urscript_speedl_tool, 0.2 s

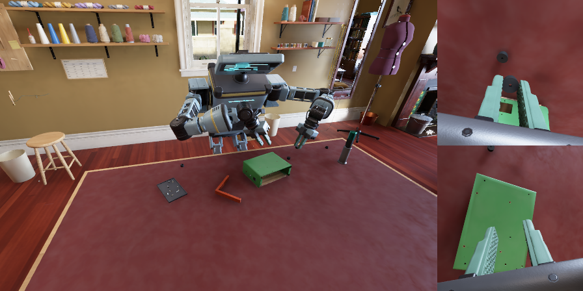R 230 483 846, 56 82 10, 71 -41 -57, 34. L 465 585 991, -33 94 -7, 39 7 -92, 20. Base. Camera 688, 0 51 86, 100 0 0

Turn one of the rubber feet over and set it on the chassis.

speedl(in_tool([0.001, -0.070, -0.134, -0.84, 0.66, -0.85]), a=5) # right
rq_move(177) # right
speedl(in_tool([-0.223, -0.019, -0.055, 0.20, -0.96, 0.18]), a=5) # left
rq_move(216) # left
set_base([0.000, 0.000, 0.00])
